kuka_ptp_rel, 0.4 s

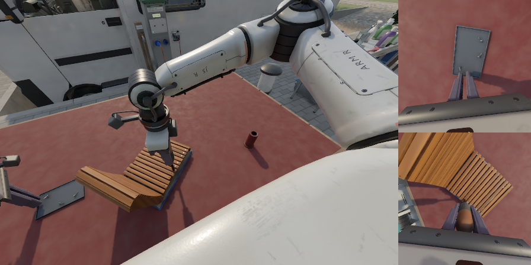R joints 105 19 -108 106 -79 74 11, 394 -37 146, 0 0 -100, 95 -30 0, 33. L joints 64 60 -74 77 -103 83 -51, 492 445 32, -2 5 -100, -93 -37 0, 10. Torso joints 347. Base. Head -25 50. Camera 139 -33 551, 58 -27 -77, -42 -91 0

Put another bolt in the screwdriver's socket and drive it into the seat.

R: GRIP(0.0)
L: PTP_REL {A1 0.22, A2 -0.30, A3 -0.11, A4 -0.29, A5 -0.08, A6 0.53, A7 -0.01}
L: GRIP(13.1)
